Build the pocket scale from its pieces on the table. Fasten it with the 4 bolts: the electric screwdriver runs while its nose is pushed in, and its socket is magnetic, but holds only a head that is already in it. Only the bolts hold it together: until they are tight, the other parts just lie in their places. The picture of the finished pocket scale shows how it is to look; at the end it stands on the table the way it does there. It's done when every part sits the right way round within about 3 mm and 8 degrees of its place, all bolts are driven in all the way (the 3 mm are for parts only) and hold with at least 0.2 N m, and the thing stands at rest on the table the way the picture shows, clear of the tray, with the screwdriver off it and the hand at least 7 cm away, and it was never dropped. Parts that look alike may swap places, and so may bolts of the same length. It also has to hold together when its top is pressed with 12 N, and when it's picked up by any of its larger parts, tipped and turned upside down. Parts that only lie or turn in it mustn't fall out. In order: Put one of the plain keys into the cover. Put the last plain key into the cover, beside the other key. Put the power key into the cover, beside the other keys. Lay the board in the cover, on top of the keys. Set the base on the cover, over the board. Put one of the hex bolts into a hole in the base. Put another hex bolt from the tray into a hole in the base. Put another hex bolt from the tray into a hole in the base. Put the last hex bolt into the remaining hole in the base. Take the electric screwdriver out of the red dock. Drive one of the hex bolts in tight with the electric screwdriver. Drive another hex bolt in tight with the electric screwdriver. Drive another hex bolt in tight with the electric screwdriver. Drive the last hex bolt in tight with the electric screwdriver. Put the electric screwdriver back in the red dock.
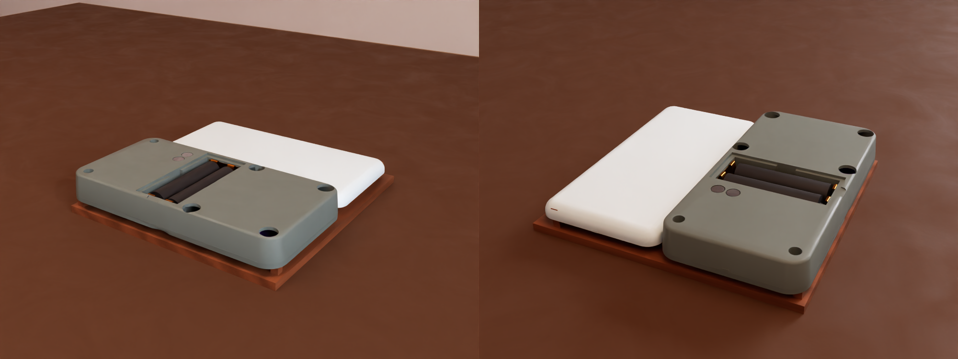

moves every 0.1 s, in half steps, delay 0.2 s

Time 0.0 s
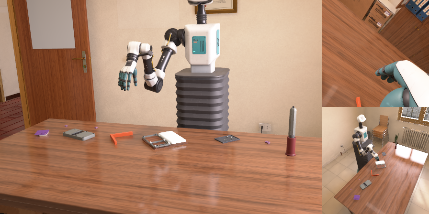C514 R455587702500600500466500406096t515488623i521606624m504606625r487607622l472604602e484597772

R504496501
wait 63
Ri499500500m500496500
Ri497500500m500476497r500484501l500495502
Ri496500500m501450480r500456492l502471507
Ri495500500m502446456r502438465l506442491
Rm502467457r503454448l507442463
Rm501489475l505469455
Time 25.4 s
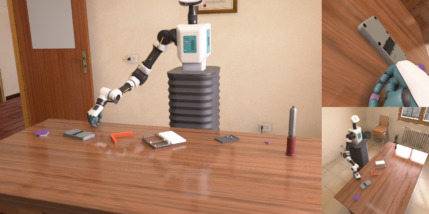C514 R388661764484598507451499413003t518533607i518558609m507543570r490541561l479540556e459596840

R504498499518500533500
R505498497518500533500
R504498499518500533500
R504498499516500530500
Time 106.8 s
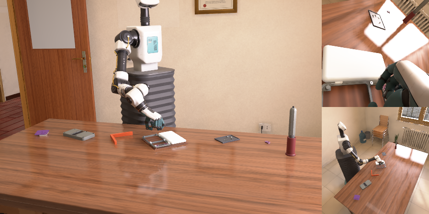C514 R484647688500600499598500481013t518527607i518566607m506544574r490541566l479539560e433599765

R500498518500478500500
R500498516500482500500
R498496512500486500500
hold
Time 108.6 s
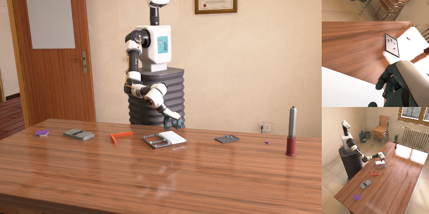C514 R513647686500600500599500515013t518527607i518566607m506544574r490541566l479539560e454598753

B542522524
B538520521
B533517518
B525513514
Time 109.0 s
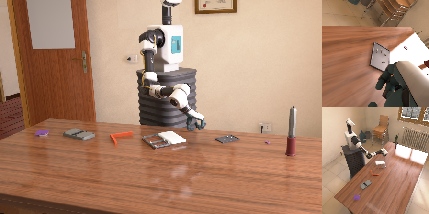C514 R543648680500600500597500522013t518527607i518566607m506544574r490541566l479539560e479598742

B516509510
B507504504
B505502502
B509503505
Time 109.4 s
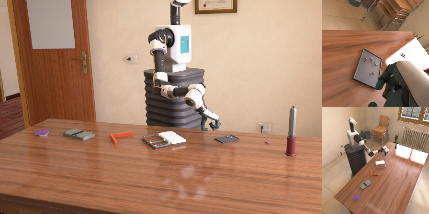C514 R559648678500600500597500526013t518527607i518566607m506544574r490541566l479539560e494598737

B518505510
B526507514
B533510517
B538512519
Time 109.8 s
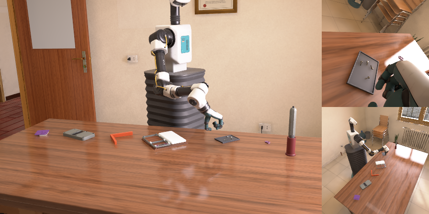C514 R565647676501600499596499528013t518527607i518566607m506544574r490541566l479539560e501598734

B542513522
B545514523
B545514523
B544514523
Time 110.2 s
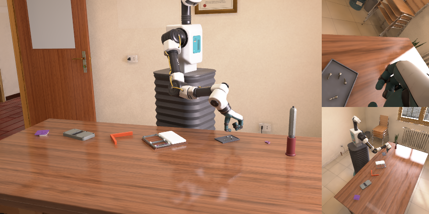C514 R591647671501600500594500534013t518527607i518566607m506544574r490541566l479539560e521598726

B542513523
B538511520
B532510517
B525508513
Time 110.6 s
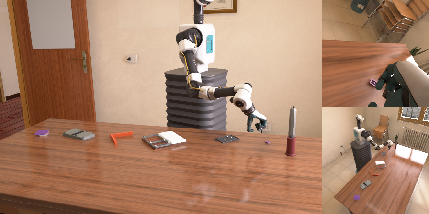C514 R619648667500600500592500540013t518527607i518566607m506544574r490541566l479539560e545598717

B518505509
B510503505
hold
hold
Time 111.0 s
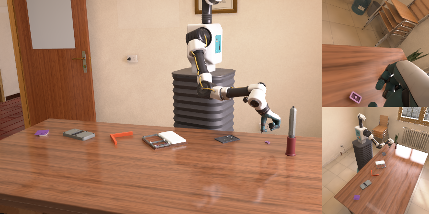C514 R633648666500600500590500543013t518527607i518566607m506544574r490541566l479539560e559598712

hold
hold
hold
hold
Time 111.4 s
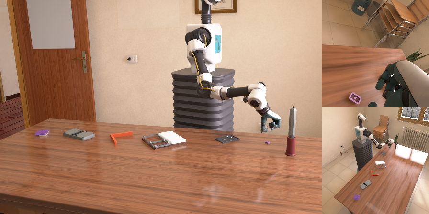C514 R633647666501600500590500543013t518527607i518566607m506544574r490541566l479539560e560598712

hold
hold
hold
hold
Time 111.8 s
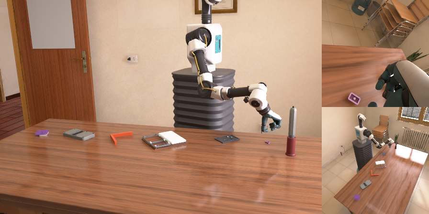C514 R633648666500600500590500543013t518527607i518566607m506544574r490541566l479539560e561598712

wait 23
R499508506
R499528510
R498542512
R497542510
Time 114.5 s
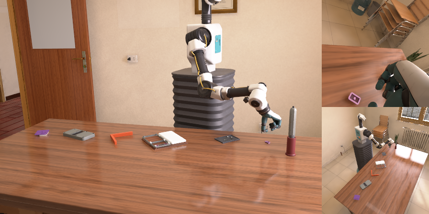C514 R633648666501600500590500543013t518527607i518566607m506544574r490541566l479539560e561598713

R497538510
R497534510
R499526510
R501518508
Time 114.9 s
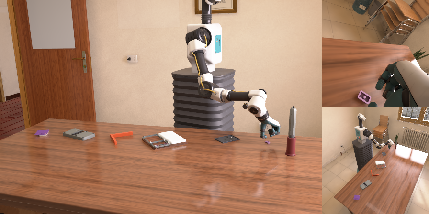C514 R633658668500600500590500543013t518527607i518566607m506544574r490541566l479539560e562599715

R501514504
R500512502
R500506502
R499500504
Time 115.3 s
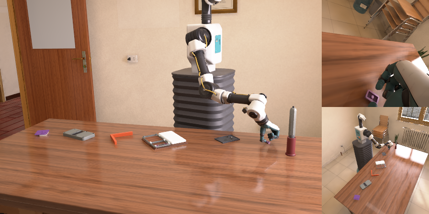C514 R633663669500600500590500543013t518527607i518566607m506544574r490541566l479539560e563599716

hold
hold
hold
hold
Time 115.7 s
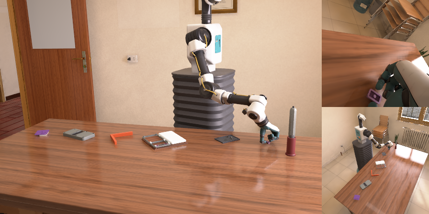C514 R633664669501600500590500543013t518527607i518566607m506544574r490541566l479539560e563600716

hold
R500500502
R500502502
hold
R500500502
R500502502t499500500
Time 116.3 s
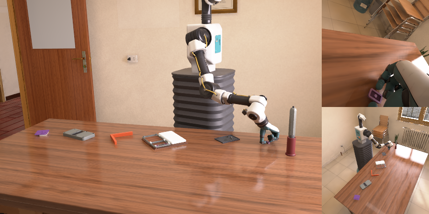C514 R633665669500600500590500543013t518527606i518566607m506544574r490541566l479539560e564599716

R500496502i499500501
Ri499501501
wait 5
R500494502
R500490502t500505500i500496501
R500490502i501495500
Rt501504500i501494500
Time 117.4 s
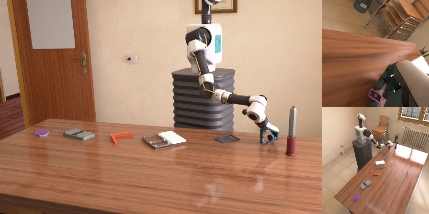C514 R633665669501600500590500543013t517527607i517567608m506544574r490541566l479539560e564599716

Rt501502500i501494500
Ri500495500
Rt500502500i501494500
Rt500499499i500498499l500500499
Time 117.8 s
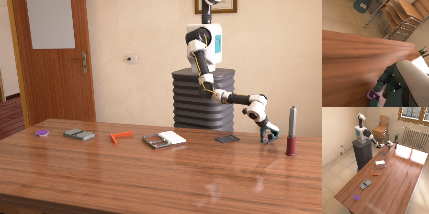C514 R633664669500600500590500543005t518532607i518560608m506544574r490541566l479539560e563600716

Rt500501498i501497497m500500497r500500497l500500497
hold
Rt500505498i500496498m500500497r500500497l501500497
Rt500503499i500496499m500500497r500500497l501501498
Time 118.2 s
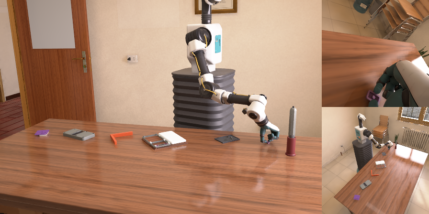C514 R633664669500600500590500543005t518531606i518558608m506544573r490541565l479539559e563599716

Rt500503499m500500497l501501498
Rm500500497r500501497l500501498
Rm500500497
hold
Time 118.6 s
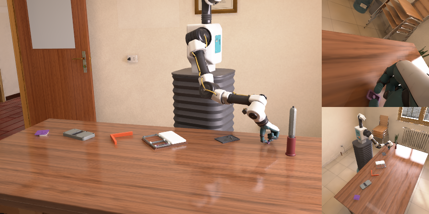C514 R633664669500600500590500543004t518532606i518558608m506544569r490541561l479540556e563599716

hold
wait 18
R500484502
R500456502m500500501
R496432497500502500500
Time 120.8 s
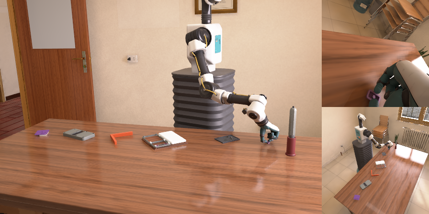C514 R633664669500600500590500543003t518533607i518558608m506544566r490541559l479541554e563600716

R485426492500510500500i500498500r500500501
R500496502500500500500i500499500m500500501l500500501
Rt500501500i500499500
Ri500499500m500500501
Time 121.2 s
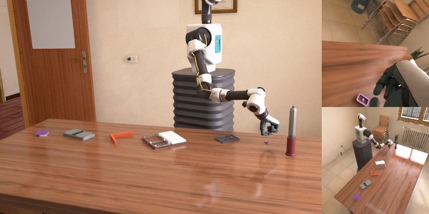C514 R632652668501600499591500540000t518535605i519554607m506544567r490541559l479541554e558600715

Rt500501500
Rt500501500i500498500
Rt500501500
Rt500501500
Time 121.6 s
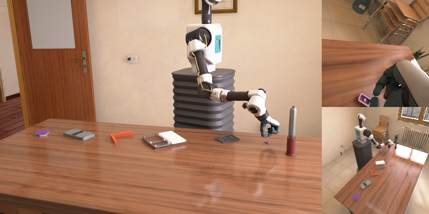C514 R633656669500600500590500543000t518536605i519553607m506543568r490541560l479541555e561600715

Rt500501500i500499500
Rt500501500m500500501
Rt500501500i500499500
Rt500501500r500500501
Rt500501500i500499500
Rt500501500
Ri500498499
Rt500501500
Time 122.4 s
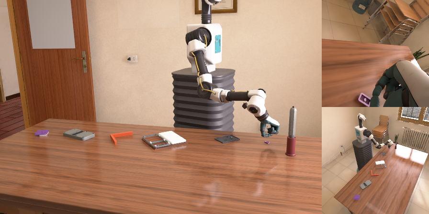C514 R633656669500600500590500543000t518537605i519551607m507543568r490541561l479541555e561600715

hold
hold
Rt500501500
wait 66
R497506504t499500500i500501500m500500501l500499501
R497522504t499495501i499507501m500500502r500500502l500499502
R497528504t499492500i498514501m500501504l500499504
R498522502t500490501i498514500r500500502
R500516502t500493501m500500502r500500502
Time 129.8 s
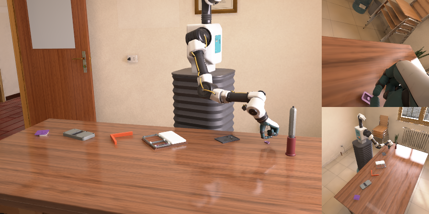C514 R632660669500600500590500543000t517536606i519555608m507543570r490541562l478540556e561600716

R499514504t500497500m500500502
R499508504r500500502
Rr500499501
Rr500499501
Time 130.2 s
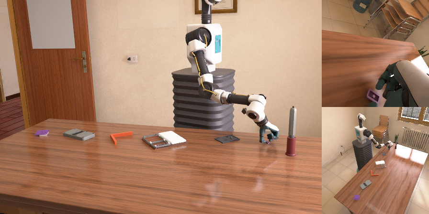C514 R632664669500600500590500543013t517528607i517567608m507544573r490541564l478539559e562600716

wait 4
R500498502
R500500502
R500502500
R500502500
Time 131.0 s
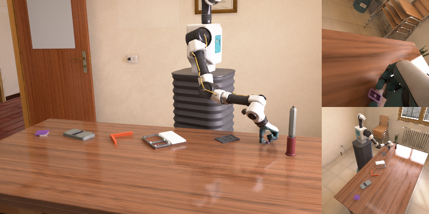C514 R632664669500600500590500543013t517528606i517567608m507544574r490540566l478539559e563600716

R500502502
R499502504
R500496502t500499500i500500501
hold
Ri500500501
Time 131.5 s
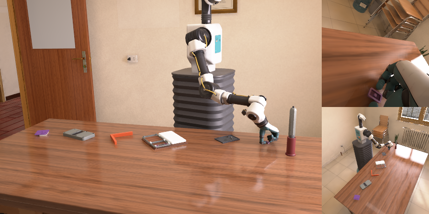C514 R632665669501600500590500543013t517527606i517566607m507544574r490540566l478539559e563599716

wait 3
R497496504
R497492504
R500492502t500505500i500495500
hold
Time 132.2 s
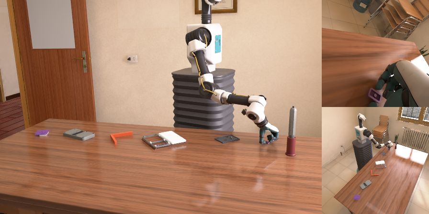C514 R632665669500600500590500543013t517527606i517566608m507544574r490540566l478539559e563599716

Ri501495500
Ri501495500
Rt501501500i501495500
Rt500502500i500497500
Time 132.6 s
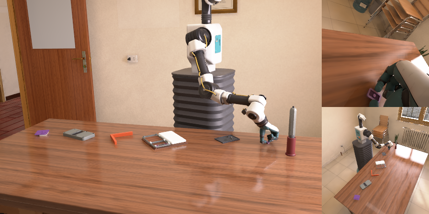C514 R632664669500600500590500543006t517531606i518561608m507544574r490540566l478539559e563600716

Rt500500499i500498498
Rt500501499i500498498m500500497r500500497l501500498
hold
Rt501503499i501496499m500500497r500500497l501500497
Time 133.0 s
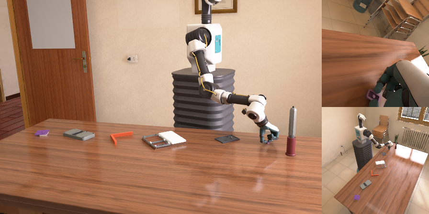C514 R632664669500600500590500543005t517532606i518559608m507544574r490540566l478539559e563599716

Rm500500497r500500497
Rt500502499m500500497r500500497l500500498
Rm500500497l500501498
Rr500501498
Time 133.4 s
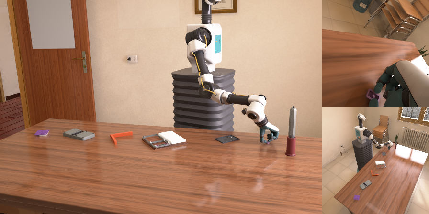C514 R632664668500600500590500543004t518533606i519559608m507544569r490540562l479539556e563599716

Rm500500498l500501499
hold
Rr499501499
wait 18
R499492504
R499468504
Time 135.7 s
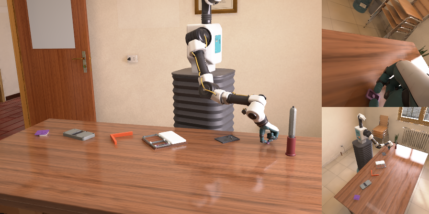C514 R632664668500600500590500543004t518533606i519559608m507544566r490542559l479541554e563599716

R498440502i500497499m500500501r500500501
R488428496500506500500
R475434489502514498500l500500501
R459458476502526498500t500501499m500500501
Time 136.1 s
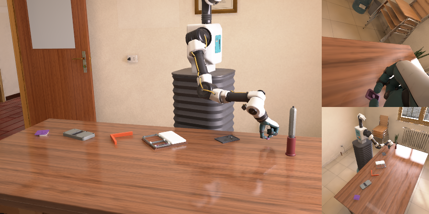C514 R632656669501600500591500542004t518533606i518559609m507544566r490541559l478541554e560600716

R446482468504534499500r500500501
R440496466504536499500m500500501
R442498464503536496500
R443498462503536496500l501499500
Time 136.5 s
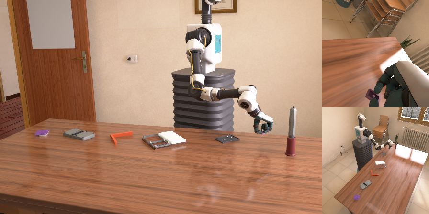C514 R622649663502600502597498523004t518533606i518559609m507544567r490541560l478541555e547599712

R442496464503536496500m500500501
R440498464502536498500
R438500463502536498500
R443498462503536496500
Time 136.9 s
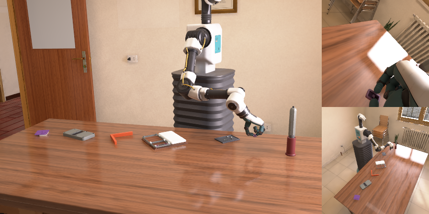C514 R610649655505600503600496497004t518533606i518559609m507544568r490541561l479540555e531594709

R445496462501536496500
R442498464501536496500
R442500466501536496500t499500499l500500501
R450498469500530498500
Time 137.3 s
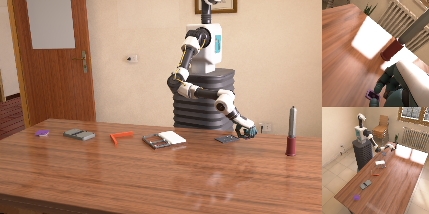C514 R598649647508600503595493471004t518533606i518559609m507544569r490541561l479540555e518587707

R459498474500524498500i501497498
R468498480500520498500
R476498485500516500500t500501500
R487498492500510500500i500497499
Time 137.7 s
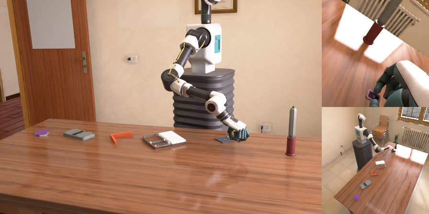C514 R588650641510599502588492453004t517532606i518559608m507544569r490541561l478540556e509580706

Rt500502499
hold
hold
hold
